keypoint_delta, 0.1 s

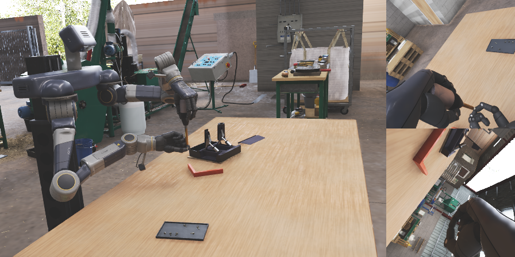R -43 424 1415, 87 10 -48, 48 0 88, 0, tips 18 41 106, 19 53 107, 7 44 68, -10 41 60, -21 40 55. L -49 290 1419, -1 100 3, -71 -3 71, 27, tips 15 -27 124, 24 -69 125, 7 -69 125, -10 -43 56, -22 -42 51. Base. Camera 580, -1 23 97, 100 6 0

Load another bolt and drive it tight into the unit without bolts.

R500500500500500499500500499t500502499i500499499m500500500r500500500l500500500 L498500501510501488487500507t502481495i498510498m499509497r499501500l500500500 B500500500
